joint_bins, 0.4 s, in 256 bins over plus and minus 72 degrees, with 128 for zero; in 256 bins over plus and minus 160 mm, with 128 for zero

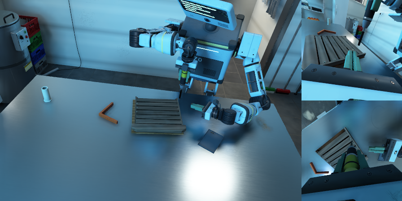R joints 129 25 -83 115 103 -96 90, 399 -59 243, 0 0 -100, -2 100 0, 32. L joints 60 31 -40 95 119 -67 105, 452 36 114, -20 -97 -15, -98 20 0, 2. Torso joints 383. Base. Camera 1493 109 937, -74 -24 -63, -36 93 7

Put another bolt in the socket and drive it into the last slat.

137 110 127 98 133 125 119 34 128 128 128 128 128 128 129 6 127 128 128 128
